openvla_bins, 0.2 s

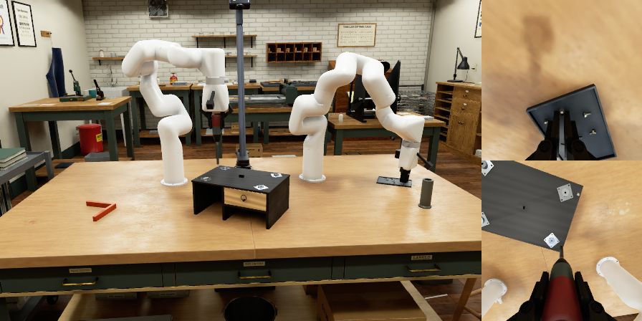R -96 -150 1486, 1 96 27, -99 -4 16, 36. L 753 76 1722, -3 95 32, -74 20 -64, 6. Camera 585, -1 -96 -27

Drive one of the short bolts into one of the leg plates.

128 127 130 128 128 128 0 128 128 127 128 128 128 23
